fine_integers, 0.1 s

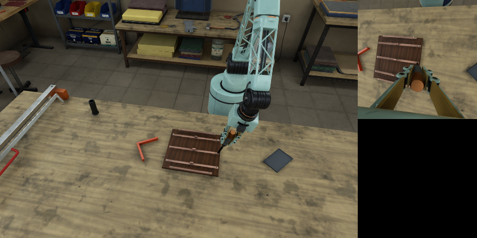R 381 -462 161, -25 -5 -97, 74 63 -23, 30. Base. Camera 856 -1169 1120, -56 45 -70, 63 78 0
38068,-46207,16081,-12425,-26474,2324,2976,0,0,0

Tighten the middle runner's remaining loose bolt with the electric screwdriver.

36918,-46428,16379,-12698,-27073,1655,33,5,2,2
